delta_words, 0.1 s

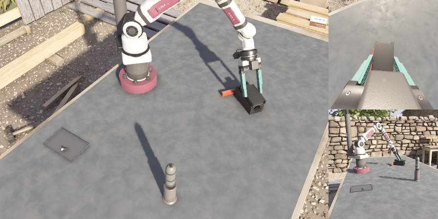R 365 810 856, 18 84 -51, -94 0 -33, 60. Camera 880, 0 73 68, 100 0 0

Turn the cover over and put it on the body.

R down 1 away 1 tipnear 1 close 10
